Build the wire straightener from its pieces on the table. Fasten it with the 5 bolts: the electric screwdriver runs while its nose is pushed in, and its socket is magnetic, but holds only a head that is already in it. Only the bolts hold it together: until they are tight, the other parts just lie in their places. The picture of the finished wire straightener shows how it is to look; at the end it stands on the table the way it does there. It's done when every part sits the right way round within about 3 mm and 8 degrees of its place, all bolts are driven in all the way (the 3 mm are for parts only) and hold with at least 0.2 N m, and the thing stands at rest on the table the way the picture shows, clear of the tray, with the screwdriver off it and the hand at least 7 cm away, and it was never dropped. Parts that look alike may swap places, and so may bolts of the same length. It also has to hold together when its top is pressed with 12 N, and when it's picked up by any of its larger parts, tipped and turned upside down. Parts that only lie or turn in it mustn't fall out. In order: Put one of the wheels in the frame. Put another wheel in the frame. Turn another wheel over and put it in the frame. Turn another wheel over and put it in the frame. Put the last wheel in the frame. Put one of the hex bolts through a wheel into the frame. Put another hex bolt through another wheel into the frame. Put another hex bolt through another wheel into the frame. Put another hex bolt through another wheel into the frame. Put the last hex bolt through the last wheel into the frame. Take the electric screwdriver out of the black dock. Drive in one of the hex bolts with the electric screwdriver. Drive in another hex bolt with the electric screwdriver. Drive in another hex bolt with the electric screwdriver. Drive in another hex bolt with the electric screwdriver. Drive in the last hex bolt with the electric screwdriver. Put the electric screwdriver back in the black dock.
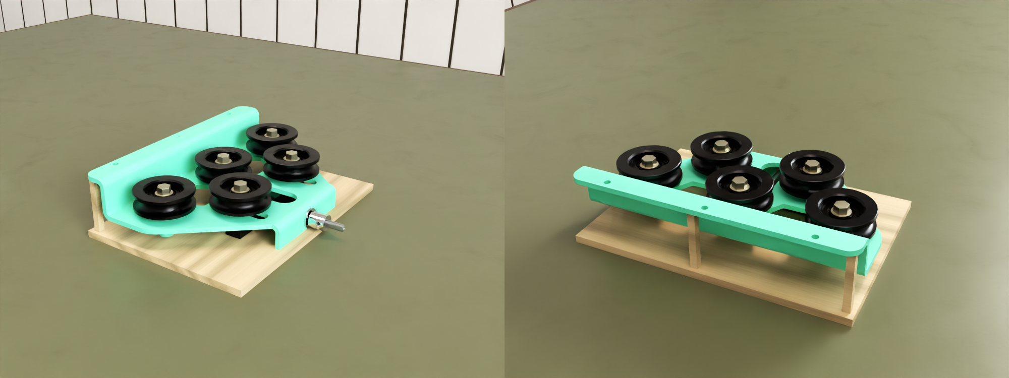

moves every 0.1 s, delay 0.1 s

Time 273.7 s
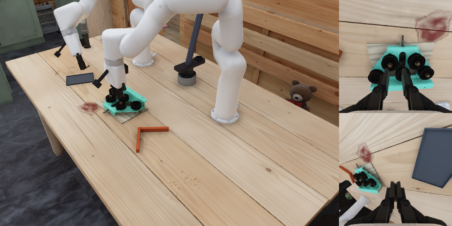C538 R388676570530588462479544587005e450562630 L439676513494600507432491573027e536566502

R512491492506531480500 L470477537513503511500
R512491493507531479500 L468481539512503511500
R513492493508530478500 L467483540511502510500
R511493493508529478500 L468486540511502510500
R512494492509529477500 L468486540511502510500
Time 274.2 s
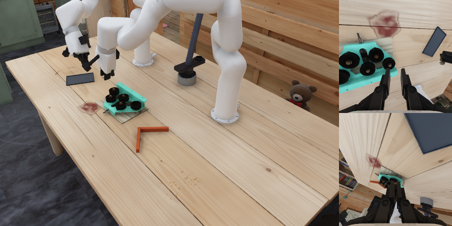C538 R394671566536582455539531587005e452562632 L425665531479594527439466572022e533567503

R512498491508525480500 L471492536510501509500
R514503488506518485500 L475498530507501507500
R513508489503510491500 L484506521504501504500
R510509491 L490508513
R505507495 L495507505
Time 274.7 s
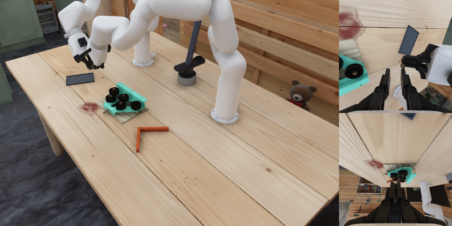C538 R401671561542575448577500563005e452562631 L410661550467584542448447566022e524572503

hold
R500500500
hold
hold
L500500500
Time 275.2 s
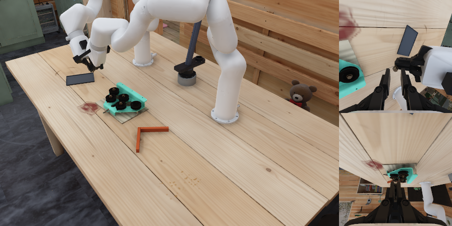C538 R403673559542574448578500563005e451562630 L409663551467584543448446566022e522573503

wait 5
L500501501
L499503502
L498506504
L497509505
L497510506
L497509506
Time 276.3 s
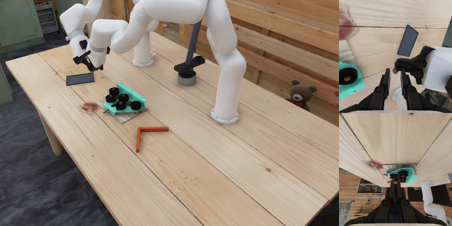C538 R402673559542574448578500563005e451562630 L408665552467584543448446566022e520574503

L497506503
L498503502
hold
hold
L500501499500500500477
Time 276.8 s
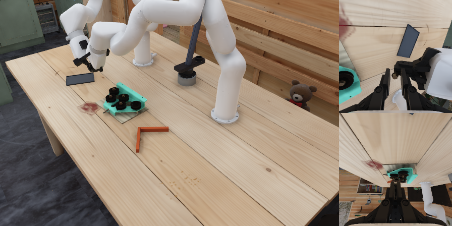C538 R402673559542574448578500563005e451562630 L407668554467584543448446566022e518575504

hold
L500500500
hold
hold
hold
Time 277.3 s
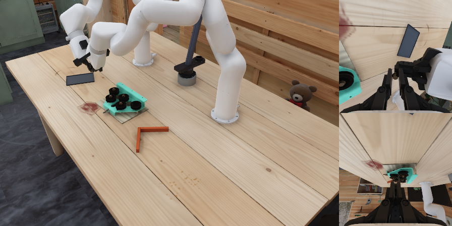C538 R403673560542574448578500563005e451562630 L407668554467584543448446566014e518575503

hold
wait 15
R500501500500500500514
hold
hold
hold
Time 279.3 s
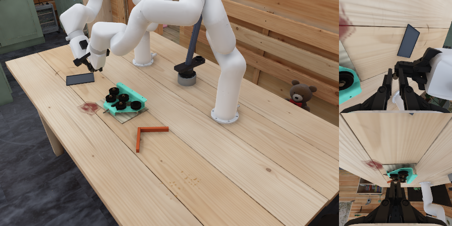C538 R403673560542574448578500563005e451562630 L407668554467584543448446566013e518575504

hold
hold
R500499500 L501500498
R497495502 L502496497
R494489507 L505492494499499499500
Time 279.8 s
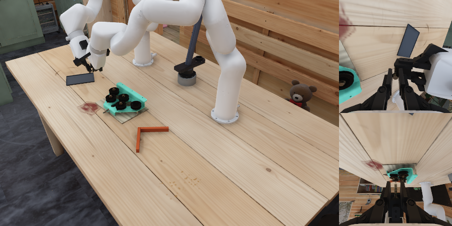C538 R403673560542574448578500563020e451562630 L407668554467584543448446566013e518575503

R488481516500497503500 L515490487495498498500
R484475526500493507540 L526493480491498497500
R481474535499489512540e516500522 L535498475489497496500
R480476544499485515540 L541503472487497495500
R483481548499483515537 L543505470487497495500
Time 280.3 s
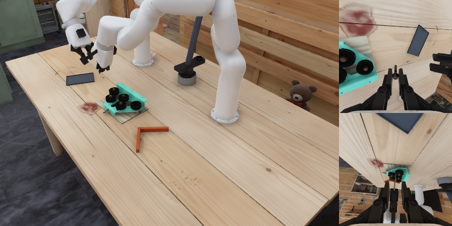C538 R395662572538579452569510571030e457562637 L419665545469590530443457570013e528569505

R485484550500482515500 L542506470487497495500
R485487553501482514500 L542505469487496495500
R483486553501482513500 L544505470486496494500
R483487554501482513500 L543505469486496495500
R483487554502482513500 L543507470487497495500
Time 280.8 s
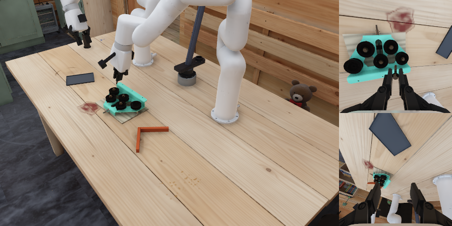C538 R387654599529588462539525589062e466563645 L442667529475597506436479574013e546563507

R484488553503482512500 L542508472487497495500
R484487553503481511500 L540509473487496496500
R485487553503481511500 L534513479489497496500
R485487550503481510500 L524517486493498497500
R484486552504480510500 L514518493
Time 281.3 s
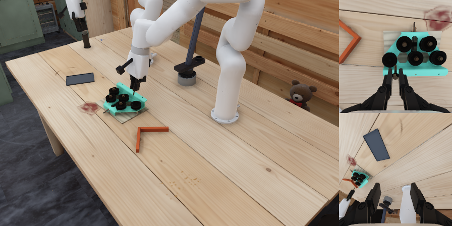C538 R379648627520594474503526596062e470564649 L461672516482597485431499573013e561562508

R484487551504480510500 L505514497
R484488552504481509500e498501505 L500507501
R483487552505481509500 L500503500
R482487550505480508500
R482487550506480508500 L500500500
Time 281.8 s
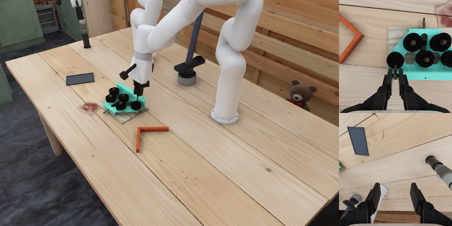C538 R372641651512598485469518593062e470564651 L463677514483597483431500572013e560562508

R484487551506480508500
R485486550506481507500
R488493543506483506500
R489501535506485505500
R494509522
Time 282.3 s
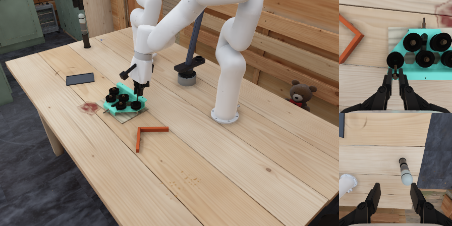C538 R364635677503600497437504577062e465564650 L463677514483597483431500572013e560562508

R497512508501497501500
R500510501
hold
hold
R500500500
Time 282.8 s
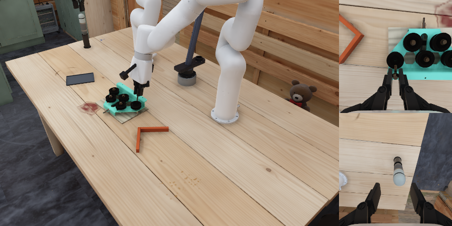C538 R363639683500600499431501572062e463563649 L463677514483597483431500572013e560562508

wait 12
L498502498
L496505496499500500500
L496507494
L496507495
L497507496
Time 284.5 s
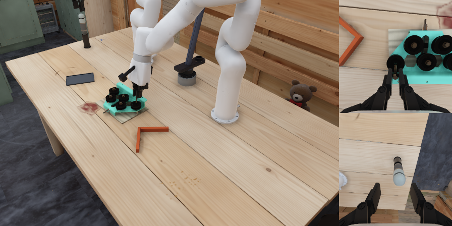C538 R363639683500600499431501572062e463563649 L462679513483597482431501572013e557562507

L498506498
L500503500
L500501500
hold
hold
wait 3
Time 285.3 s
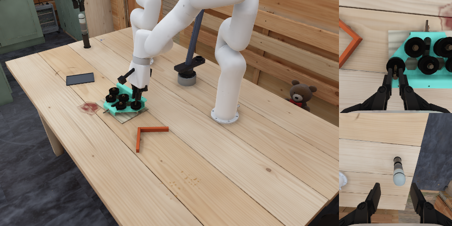C538 R363639683500600499431501572062e463563649 L461681512483597482431501572013e554562507

L500501500
hold
L500502500
hold
L501501501
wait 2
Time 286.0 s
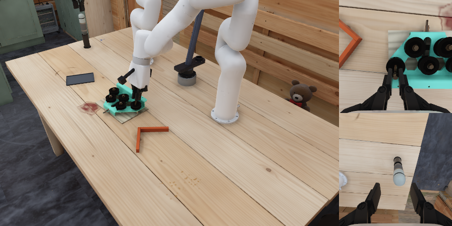C538 R363639683500600499431501572062e463563649 L461682512483597482431501572013e554562507

L501501500
L501501501
hold
L501501501
L500500500502500498500
L499499498505500495500
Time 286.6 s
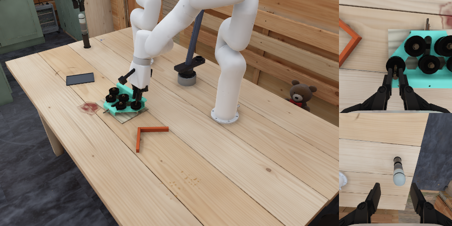C538 R363639683500600499431501572062e463563649 L462682512483597482431501572013e554562507

L496499496508500492500
L496500496509500491500
L496500497508500491500
L496501497508500491500
L497500497506500494500
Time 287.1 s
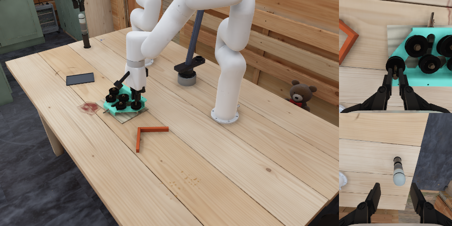C538 R363639683500600499431501572062e463563649 L460682511496600494431501572013e549562506

L499501498
L499500500501500500500
L500501500
hold
hold
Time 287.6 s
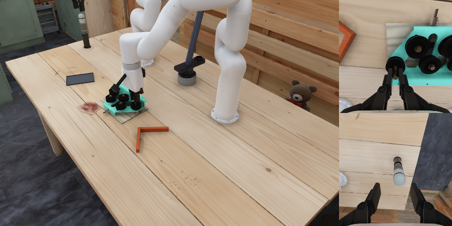C538 R363639683500600499431501572062e463563650 L460683510501600500431501572013e546563505

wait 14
L500501500
L500502500
L500504500
L500504499
L499505500
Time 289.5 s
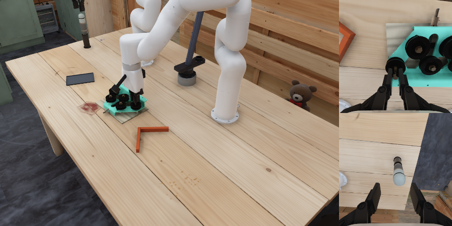C538 R363639683500600499431501572062e463563649 L460684510501600500431501572013e546563505

L498504500
L497503501
L496500501
L495500502
L496500502
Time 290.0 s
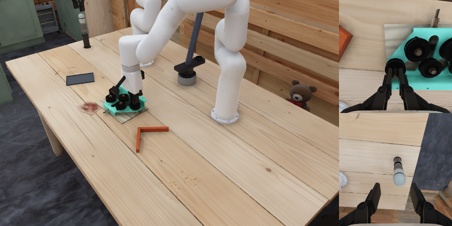C538 R363639683500600499431501572062e463563649 L458685511501600500431501572013e544564504

hold
hold
L500502500
hold
L500503500
hold
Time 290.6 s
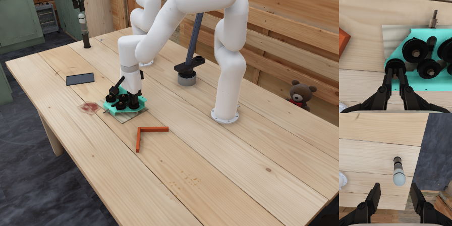C538 R363639683500600499431501572062e463563649 L458686511501600500431501572013e542564504

L500502499
L500502499
L500503499
L500502500
L500502500
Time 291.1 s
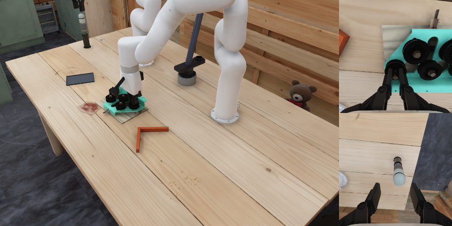C538 R363639683500600499431501572062e463563649 L457687511501600500431501572013e542564504

hold
L500501501
hold
hold
L500500500
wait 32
R500501500
R500506503
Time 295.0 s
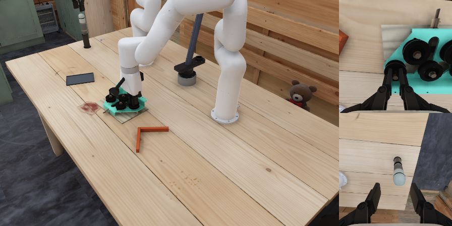C538 R363639683500600499431501572062e463563649 L457687511501600500431501572013e541564504

R500512506501500500500
R500522508
R499529508
R499535507
R499535504
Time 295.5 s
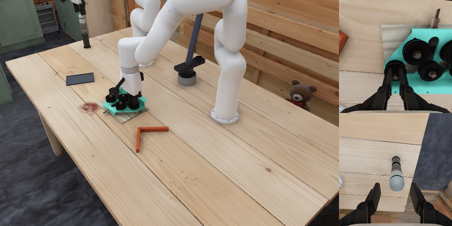C538 R362645685500600500431500572062e460563648 L457687511501600500431501572013e541564504

R500530501
R501522502
R500515501
R501512500
hold
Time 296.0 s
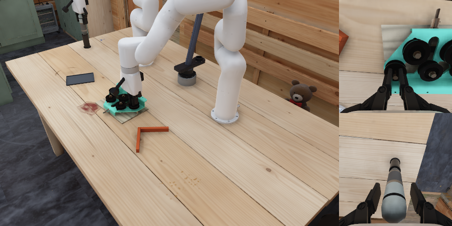C538 R363661687501600500431500573062e452562643 L457687511501600500431501572013e541564504

R500502500
hold
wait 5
R500500500500500500460
R501500499500500500460
R501500499500500500460
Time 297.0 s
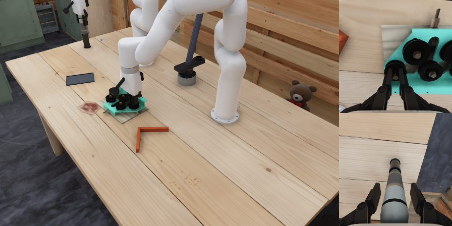C538 R362662687500600500431500572062e452562643 L457687511501600500431501572013e541564504

R501500499500500500460
R500500500500500500460
R500500500500500500463
hold
hold
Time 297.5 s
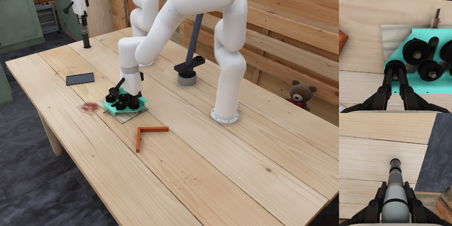C538 R363662687500600500431500573036e452562643 L457687511501600500431501572013e541564504

hold
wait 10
L500500500500500500515
L500500500500500500511
hold
hold
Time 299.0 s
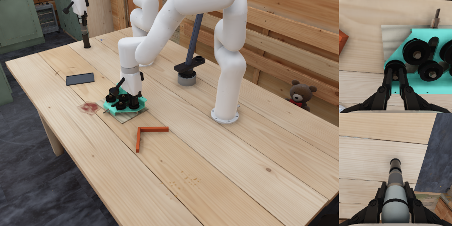C538 R363662687500600500431500572036e452562643 L457687511501600500431501572017e541564504

hold
hold
R500500500
R500495500 L500495500
R500489500 L500489499
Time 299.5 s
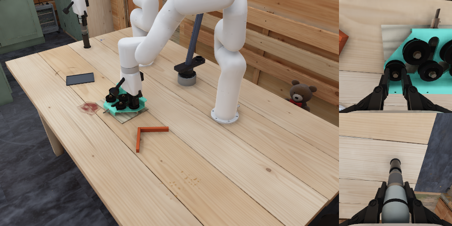C538 R363662687500600500431500572036e452562643 L458687511501600500431501572024e541564504

R500478500 L502478497
R498467500 L507470494
R499461501 L516466486
R500461500 L527469477
R502463499 L533476469
